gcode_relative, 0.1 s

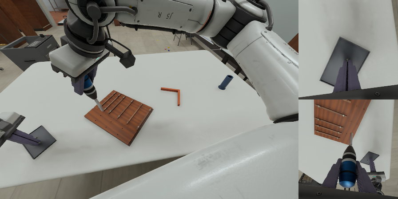R 449 93 280, 34 44 -83, -79 62 0, 37. L 461 427 21, 0 0 -100, -95 30 0, 2. Base. Head -20 50. Camera 143 -26 506, 60 -22 -77, -34 -94 0

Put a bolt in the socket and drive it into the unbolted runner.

T1 G91 G1 X0.0 Y0.0 Z0.0 A0.0 B0.0 C0.0 S27.4
T2 G91 G1 X0.0 Y0.0 Z0.0 A0.0 B0.0 C0.0 S0.1
